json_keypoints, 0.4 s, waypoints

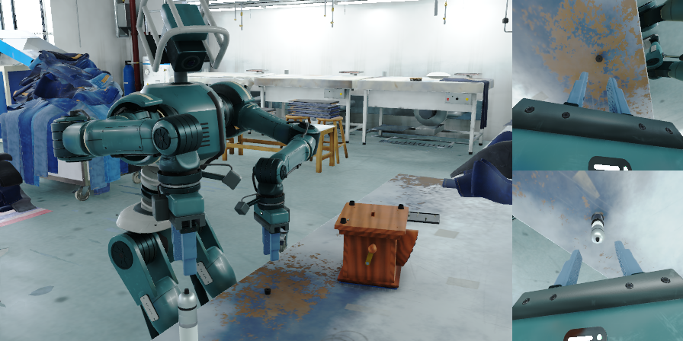R 448 -584 273, 0 0 -100, 76 -65 0, 56. L 384 -146 110, 0 0 -100, -77 64 0, 32. Base. Camera 946 -1248 623, -46 85 -24, 88 47 -2
{"right": {"points": [447.2, -584.3, 392.7, 418.7, -560.0, 272.6, 476.5, -608.8, 272.8]}, "left": {"points": [384.2, -146.0, 230.1, 363.7, -129.0, 110.2, 403.6, -162.6, 110.0]}, "base": [0.0, 0.0, 0.000]}

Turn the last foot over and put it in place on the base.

{"right": {"points": [447.2, -584.4, 392.6, 418.8, -560.1, 272.5, 476.5, -608.8, 272.7]}, "left": {"points": [376.1, -151.4, 130.3, 355.8, -134.9, 10.4, 395.7, -168.5, 10.3]}, "base": [0.0, -0.1, 0.000]}
